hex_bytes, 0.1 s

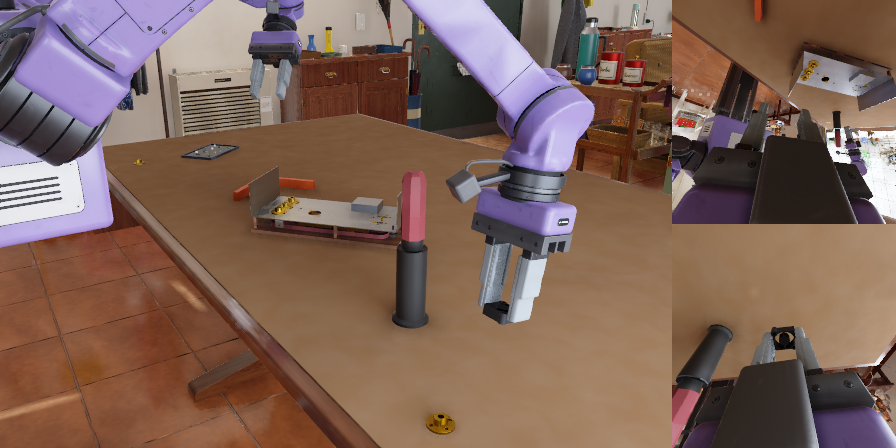R 183 321 598, -14 98 -10, 58 0 -82, 31. L -138 167 1202, -15 80 -58, 97 0 -26, 44. Base. Camera 1155, -1 35 94, 100 2 0

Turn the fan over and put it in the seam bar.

7FC70F78484E73C8DBFF174187485073B6DB761897800800800
